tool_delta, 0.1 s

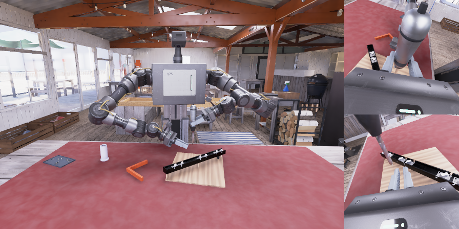R 76 424 985, 90 37 -21, -23 0 -97, 11. L 113 294 1001, -88 47 -2, -2 0 100, 35. Base. Camera 527, 0 24 97, 100 0 0

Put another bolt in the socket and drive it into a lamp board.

R521507550500491500500 L479486461500500500465 B500500500
